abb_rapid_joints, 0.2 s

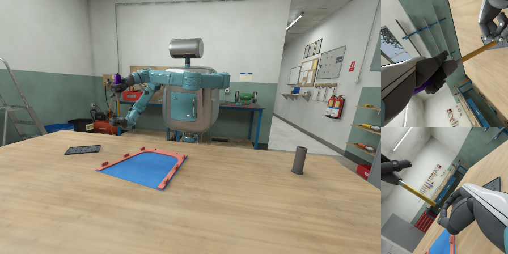R joints 5 41 -25 108 60 17 70, 514 -193 145, 48 85 19, 87 -49 0, 0, tips 18 41 106, 20 53 108, 6 45 63. L joints 97 -10 -85 88 17 -73 1, 560 -188 308, 92 19 -36, -19 98 2, 0, tips 65 -96 79, 21 -33 79, 6 -29 65. Torso joints 248. Base. Camera 1193 523 353, -89 -39 -24, -41 91 4
T_ROB_R: MoveAbsJ [4.6,41.4,-24.9,108.0,60.4,17.3,70.2], vmax, fine, tool0;
T_ROB_R: g_MoveTo 0.0;
T_ROB_R: Set_thumb [18.1,40.6,105.9];
T_ROB_R: Set_index [19.5,52.7,107.6];
T_ROB_R: Set_middle [6.1,44.7,62.9];
T_ROB_L: MoveAbsJ [97.1,-10.3,-85.5,87.7,16.8,-72.7,0.7], vmax, fine, tool0;
T_ROB_L: g_MoveTo 0.0;
T_ROB_L: Set_thumb [64.7,-96.0,79.2];
T_ROB_L: Set_index [21.0,-32.9,79.3];
T_ROB_L: Set_middle [5.7,-28.6,65.3];
Set_torso [247.8];
Set_base [0.0,0.0,0.0];

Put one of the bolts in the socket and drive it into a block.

T_ROB_R: g_MoveTo 0.2;
T_ROB_R: Set_thumb [18.5,44.7,103.6];
T_ROB_R: Set_index [20.0,48.6,105.2];
T_ROB_R: Set_middle [6.1,44.5,63.0];
T_ROB_L: MoveAbsJ [97.1,-10.0,-85.3,88.5,17.0,-73.2,0.8], vmax, fine, tool0;
T_ROB_L: g_MoveTo 0.5;
T_ROB_L: Set_thumb [64.6,-95.4,80.1];
T_ROB_L: Set_index [21.1,-32.5,71.9];
T_ROB_L: Set_middle [5.5,-32.3,57.4];
